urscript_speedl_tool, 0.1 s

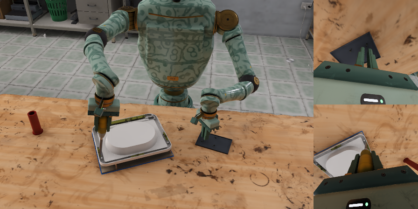R -206 740 835, -16 99 -5, -98 -16 -14, 33. L 218 903 965, 0 100 0, -45 0 90, 10. Base. Camera 937, 0 60 80, 100 0 0

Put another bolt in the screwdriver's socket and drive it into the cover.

speedl(in_tool([-0.003, 0.002, 0.002, 0.00, 0.00, 0.00]), a=5) # right
rq_move(255) # right
speedl(in_tool([0.000, 0.000, 0.000, 0.00, 0.00, 0.00]), a=5) # left
rq_move(232) # left
set_base([0.000, 0.000, 0.00])
